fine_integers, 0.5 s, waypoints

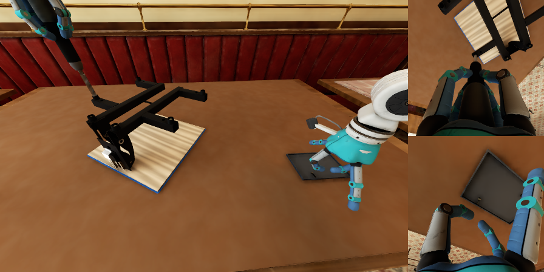R 429 -258 807, -1 0 -100, 6 -100 0, 14, tips 0 -14 111, 96 0 109, 0 14 111, -96 0 108. L 476 435 1085, 2 -3 -100, -3 -100 3, 22, tips 0 17 122, 17 0 123, 0 -18 122, -18 0 123. Base. Head 12 42. Camera 158 17 1119, 73 16 -67, 21 -98 0
42875,-25761,80725,31385,957,-130,1444,0,-1360,11132,9619,0,10862,0,1424,11114,-9614,0,10820,47562,43466,108542,31066,-460,263,2189,0,1696,12235,1743,0,12280,0,-1833,12201,-1761,0,12284,0,0,0,2107,7329

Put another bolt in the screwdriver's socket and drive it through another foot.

42907,-25737,80707,31384,958,-140,1450,0,-1428,11105,9528,0,10905,0,1460,11177,-9620,0,10813,47561,43424,107949,31067,-464,229,733,0,-1201,10141,-2451,-300,8291,0,2163,8998,2339,-400,8684,-3,1,1,2129,7317
